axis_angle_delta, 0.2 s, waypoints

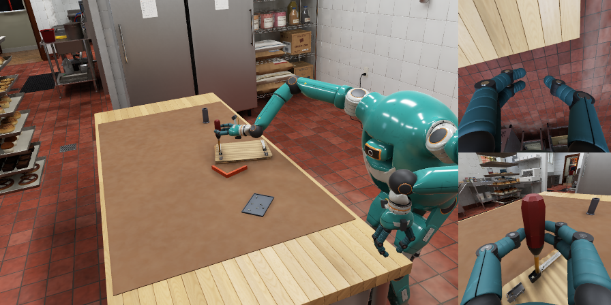R 608 -675 918, 59 -79 -15, -80 -60 0, 24, tips 0 -21 145, 12 21 146, -12 21 146. L 411 398 893, 0 0 -100, -96 27 0, 29, tips 0 24 145, 12 -22 146, -12 -23 146. Base. Camera 1092 1040 1669, -26 -85 -45, -94 33 -7

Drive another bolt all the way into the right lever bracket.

right position: 0.0 0.0 0.1; rotation: -0.88 -0.48 0.06 0.2; gripper: 0.9; thumb: 0.0 2.1 -0.9; index: 0.0 -1.7 -0.6; middle: 0.0 -1.9 -0.7
left position: 0.0 0.0 0.0; rotation: -0.83 0.50 0.25 0.1; thumb: 0.0 0.0 0.0; index: 0.0 -0.1 0.0; middle: 0.0 0.0 0.0
base: 0.0 0.0 0.0
